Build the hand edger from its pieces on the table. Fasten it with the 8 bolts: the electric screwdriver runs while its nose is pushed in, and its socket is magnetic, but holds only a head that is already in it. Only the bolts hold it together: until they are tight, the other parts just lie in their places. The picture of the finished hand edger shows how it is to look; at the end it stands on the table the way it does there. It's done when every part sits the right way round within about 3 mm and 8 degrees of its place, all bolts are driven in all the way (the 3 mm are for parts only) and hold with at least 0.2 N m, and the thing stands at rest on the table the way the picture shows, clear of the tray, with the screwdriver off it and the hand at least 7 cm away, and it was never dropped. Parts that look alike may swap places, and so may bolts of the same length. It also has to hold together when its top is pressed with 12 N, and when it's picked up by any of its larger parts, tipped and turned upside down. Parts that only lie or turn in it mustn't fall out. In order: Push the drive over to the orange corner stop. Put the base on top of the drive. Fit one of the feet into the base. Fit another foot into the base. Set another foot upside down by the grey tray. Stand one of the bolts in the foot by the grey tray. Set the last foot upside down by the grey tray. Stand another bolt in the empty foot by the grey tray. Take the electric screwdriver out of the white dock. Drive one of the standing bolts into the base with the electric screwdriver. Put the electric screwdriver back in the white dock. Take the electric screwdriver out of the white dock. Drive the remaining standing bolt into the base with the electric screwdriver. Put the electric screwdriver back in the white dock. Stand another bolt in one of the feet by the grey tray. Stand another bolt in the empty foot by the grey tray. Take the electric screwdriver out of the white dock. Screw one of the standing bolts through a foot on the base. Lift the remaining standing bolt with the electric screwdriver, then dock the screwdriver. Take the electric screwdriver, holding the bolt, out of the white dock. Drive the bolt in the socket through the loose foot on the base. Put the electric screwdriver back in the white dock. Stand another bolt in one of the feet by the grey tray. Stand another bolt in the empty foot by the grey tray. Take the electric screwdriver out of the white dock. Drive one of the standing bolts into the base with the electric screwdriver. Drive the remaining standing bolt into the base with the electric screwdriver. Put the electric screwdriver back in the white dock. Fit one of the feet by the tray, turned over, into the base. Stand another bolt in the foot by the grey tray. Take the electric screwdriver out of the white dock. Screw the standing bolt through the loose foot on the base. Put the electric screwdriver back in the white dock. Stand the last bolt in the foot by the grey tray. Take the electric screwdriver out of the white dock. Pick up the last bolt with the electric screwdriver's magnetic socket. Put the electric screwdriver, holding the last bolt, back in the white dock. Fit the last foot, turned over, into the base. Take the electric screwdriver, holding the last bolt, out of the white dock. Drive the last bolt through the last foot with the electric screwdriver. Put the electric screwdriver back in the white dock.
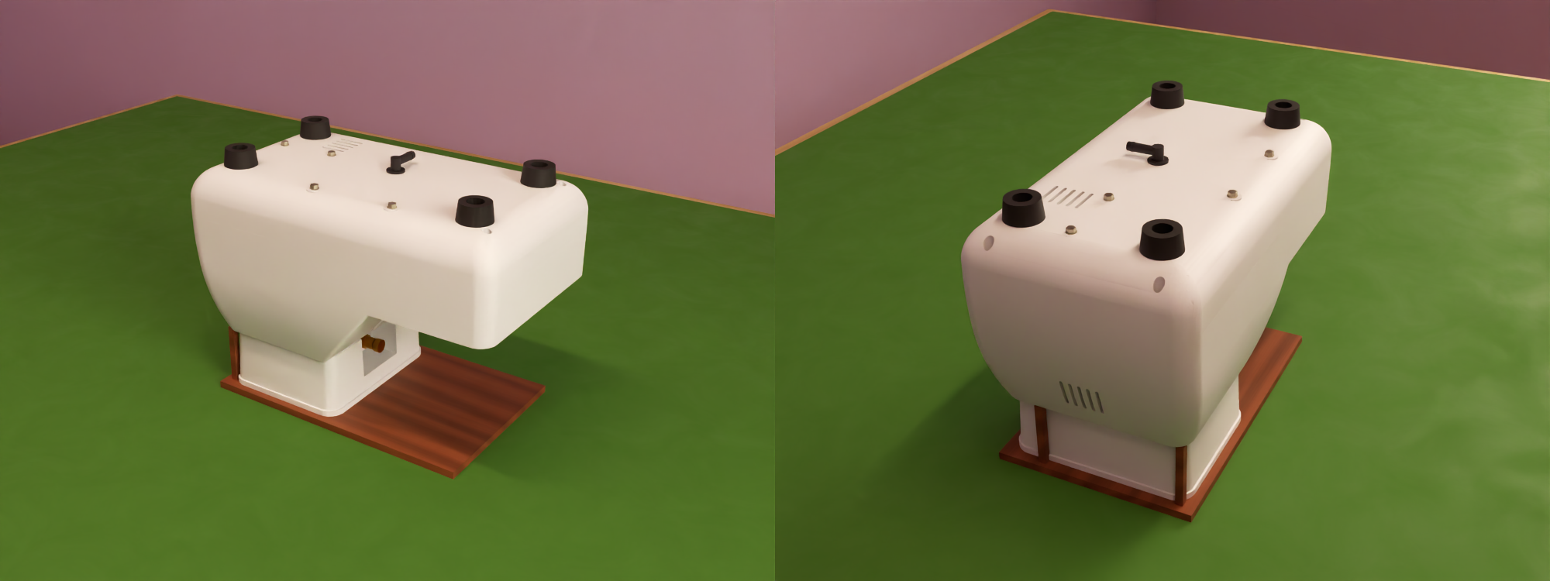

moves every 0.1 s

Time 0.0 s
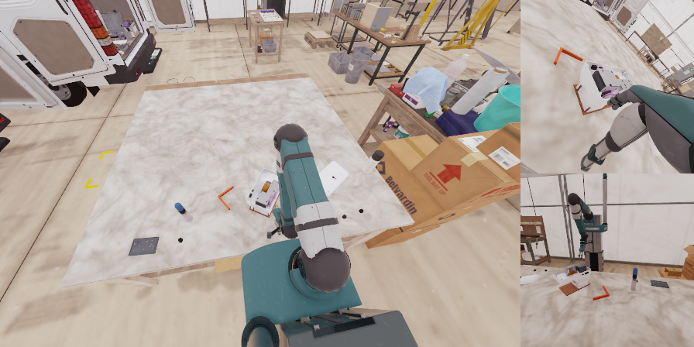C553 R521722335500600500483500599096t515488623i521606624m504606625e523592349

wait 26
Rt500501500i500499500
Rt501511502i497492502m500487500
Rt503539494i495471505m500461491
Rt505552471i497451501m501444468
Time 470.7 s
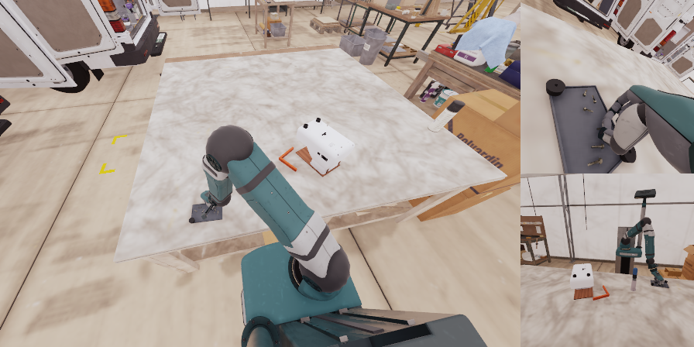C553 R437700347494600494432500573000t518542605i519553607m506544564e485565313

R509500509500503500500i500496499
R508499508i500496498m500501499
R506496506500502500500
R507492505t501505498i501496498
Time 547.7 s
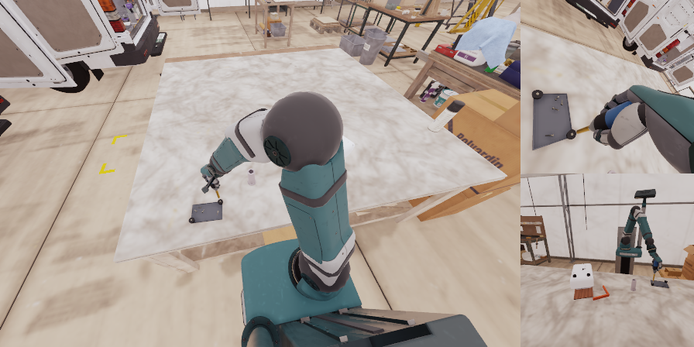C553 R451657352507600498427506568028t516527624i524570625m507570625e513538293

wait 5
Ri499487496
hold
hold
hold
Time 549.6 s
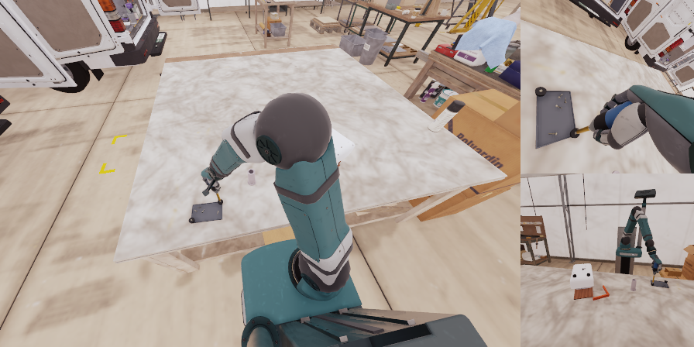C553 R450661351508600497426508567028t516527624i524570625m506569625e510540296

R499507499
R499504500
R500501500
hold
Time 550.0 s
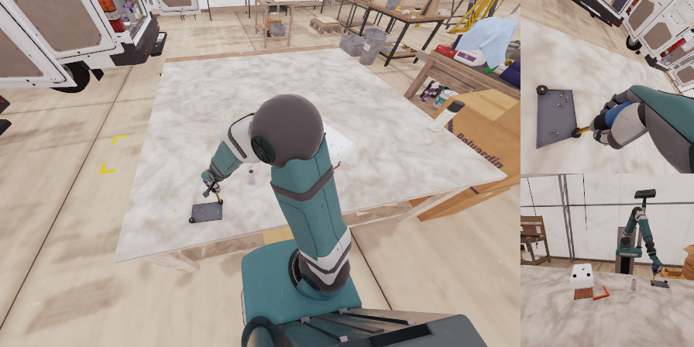C553 R450664351509600497426509566028t516527624i524570625m506569625e509541297

hold
hold
Rt501527490
hold
hold
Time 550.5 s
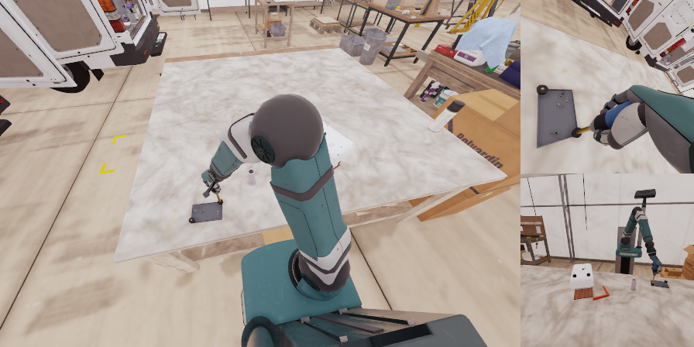C553 R450664351509600497426509566028t515527624i524570625m506569625e509541297

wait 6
R500500500
R500503500
R500504500
R501505500
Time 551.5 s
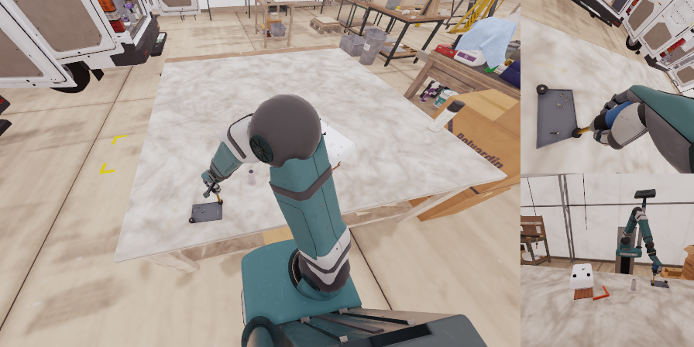C553 R450665351509600497426508566028t515527624i524570625m506569625e508541298

R501505500
R501504499
R501504499t503527490i498488497
hold
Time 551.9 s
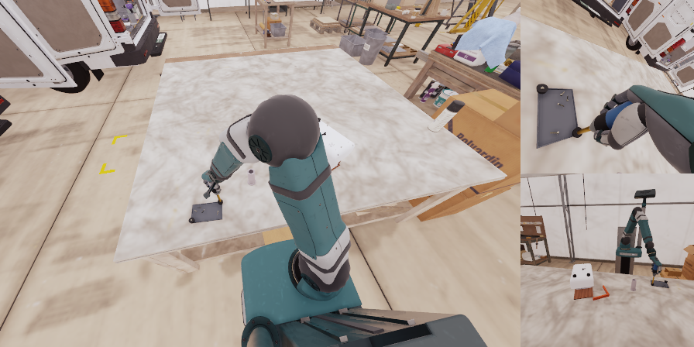C553 R450665352509600497426508566028t515527624i524569625m505569625e507541298

hold
R501503500
R501503500
R501504500
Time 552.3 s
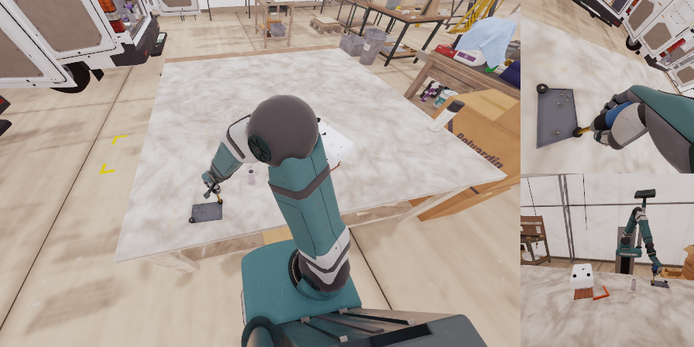C553 R450666352509600497426508566028t515527624i524570625m505569625e507541298

hold
R501504500
R501504500
R501504499
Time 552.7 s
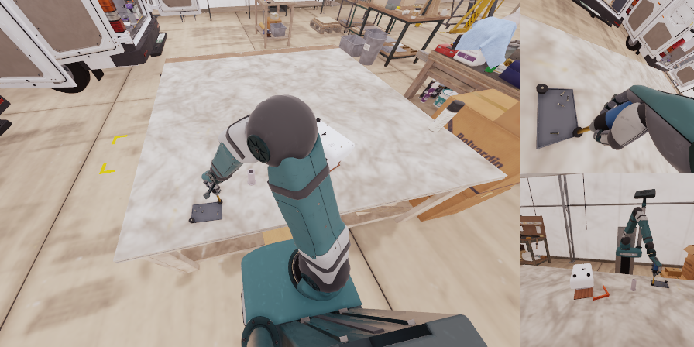C553 R450666352509600497426508566028t515527624i524570625m505569625e507542298

R501505499
R502504499
hold
R502504500
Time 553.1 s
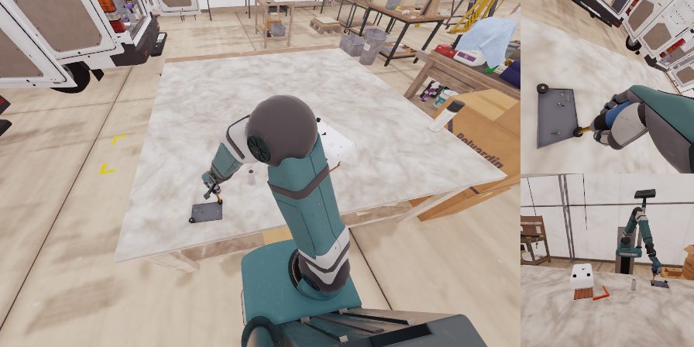C553 R450666351509600498426508566028t515527624i524570625m505569625e507542298

R502505500
hold
R501505500
hold
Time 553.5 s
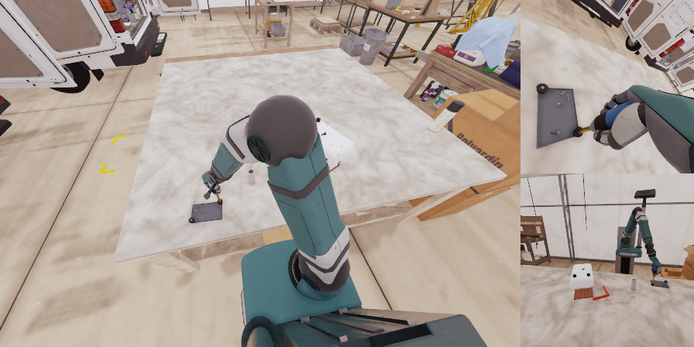C553 R450666352508600498426508566028t515527624i524570625m505569625e507542299

R501504500
hold
hold
hold
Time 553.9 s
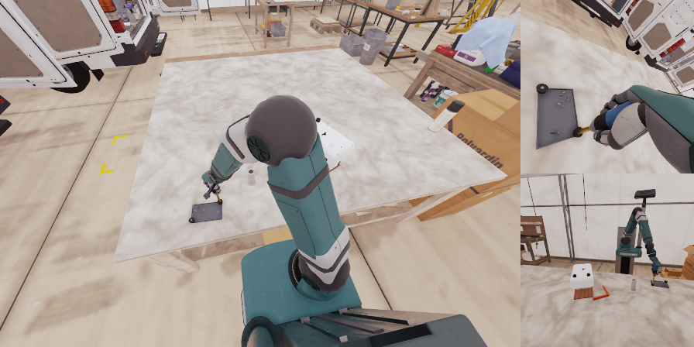C553 R450666352509600498426508566028t515526624i524570625m505569625e507542299

hold
hold
hold
hold
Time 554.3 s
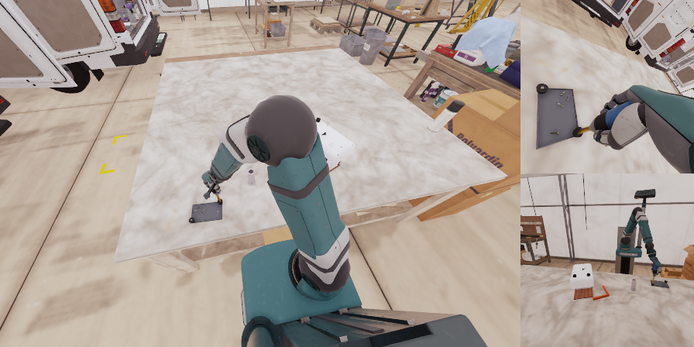C553 R450666352509600498426508566028t515526624i524570625m505569625e507542299

hold
hold
hold
Rm501486495
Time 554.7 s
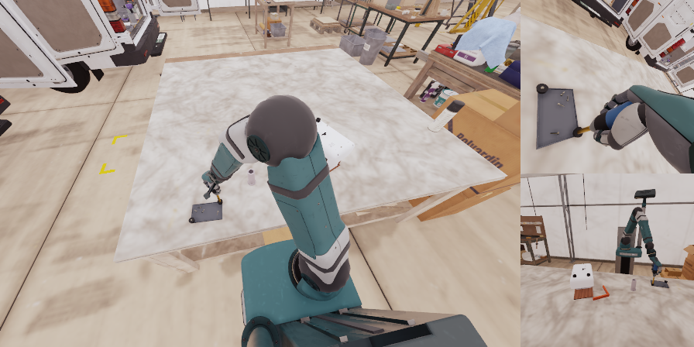C553 R450666352509600498426508566028t515526624i524570625m505569625e507542299

hold
hold
R501500500
R502496500
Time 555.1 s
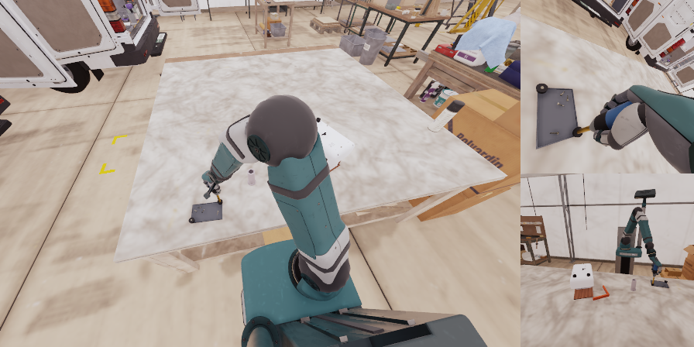C553 R450666352509600498426508566028t515526624i524570625m507569625e507541298

R502495499
R501495499
R500492499i497487497
R501490499
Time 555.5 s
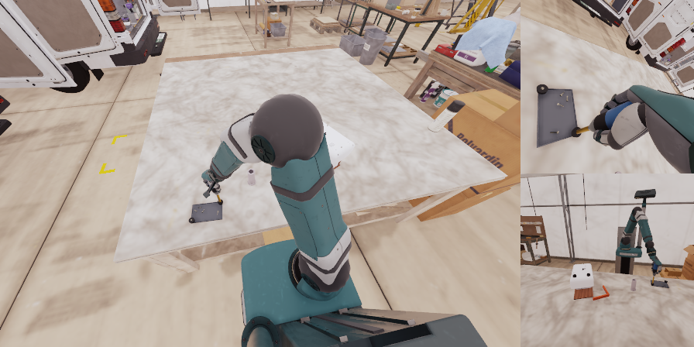C553 R450664351509600497426509566028t515526624i524570625m507569625e509540297

R501489499
R500488500
R500486500
R500485501
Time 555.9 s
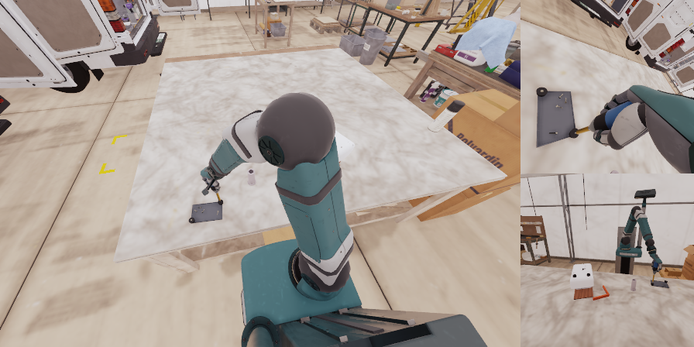C553 R451659351509600497426509566028t515526624i524570625m507569625e512538294

R501490500
hold
Rt503528490
hold
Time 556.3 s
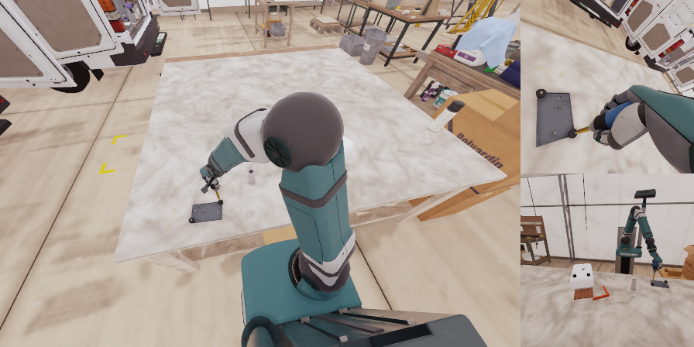C553 R451656351509600497426509566028t516526624i523570625m507569625e513538293

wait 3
Rt502528490
hold
Rm499486494
hold
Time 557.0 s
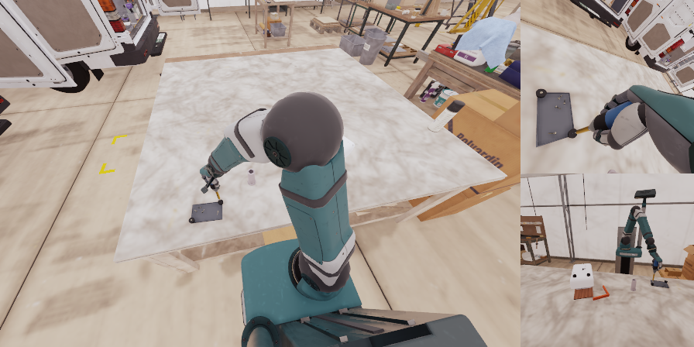C553 R451657351509600497426509566028t516526624i523570625m507569625e513538293

hold
hold
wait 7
R502497501
R508492507500502500500
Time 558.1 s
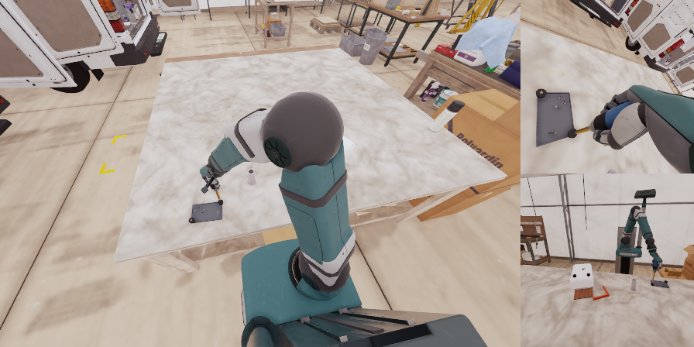C553 R451656351509600497426509566028t516526624i523570625m506569625e513538293

R515485514500505500500
R522479522500507500500
R526475528500509500500i499488497
R529472531500510500500t501528490
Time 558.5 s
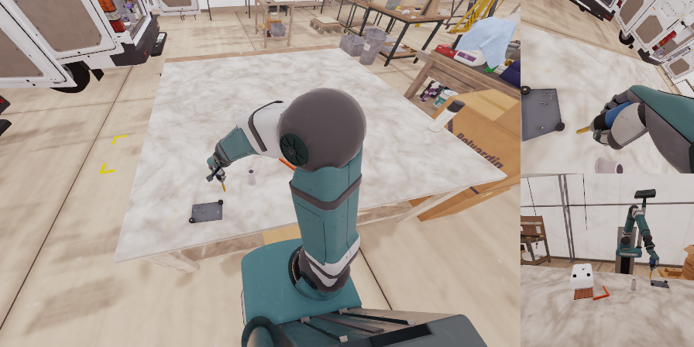C553 R459648360509600496433509574028t516526624i524570625m506569625e519536291

R531469531500510500500
R532470530500510500500
R532471530500509500500
R533471529500509500500
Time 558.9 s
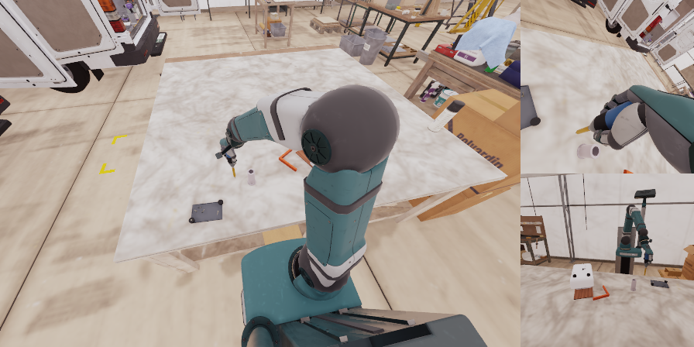C553 R470638371508600495443509582028t515526624i524570625m506569625e525534289

R534471529500509500500t502528490
R535472530501509500500
R534473532501509500500
R533474531500509500500
